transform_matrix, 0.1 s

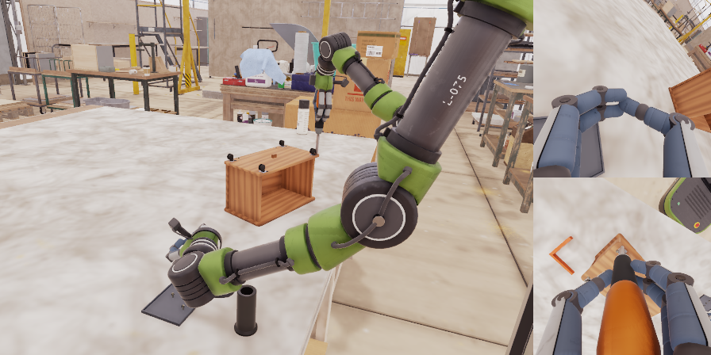R 586 -405 311, 1 3 -100, -68 74 1, 18, tips 0 -17 144, 12 19 146, -12 16 146. L 636 202 91, 82 -39 -42, -16 -86 49, 0, tips 0 5 129, 12 -3 130, -12 -4 131. Base. Camera 69 776 565, 48 -80 -35, -85 -53 4
right matrix: -0.735 -0.678 0.014 0.586 -0.677 0.735 0.026 -0.405 -0.028 0.010 -1.000 0.311; gripper: 0.018; thumb: 0.000 -0.017 0.144; index: 0.012 0.019 0.146; middle: -0.012 0.016 0.146
left matrix: 0.556 -0.158 0.816 0.636 0.333 -0.857 -0.393 0.202 0.761 0.490 -0.424 0.091; gripper: 0.000; thumb: 0.000 0.005 0.129; index: 0.012 -0.003 0.130; middle: -0.012 -0.004 0.131
base: 0.000 0.000 0.000

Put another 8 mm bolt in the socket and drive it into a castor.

right matrix: -0.735 -0.678 0.007 0.585 -0.678 0.735 0.030 -0.404 -0.026 0.018 -1.000 0.297; gripper: 0.003; thumb: 0.000 0.002 0.135; index: 0.012 0.002 0.141; middle: -0.012 0.000 0.140
left matrix: 0.557 -0.158 0.815 0.637 0.333 -0.857 -0.393 0.201 0.761 0.491 -0.425 0.091; thumb: 0.000 0.004 0.129; middle: -0.012 -0.003 0.131
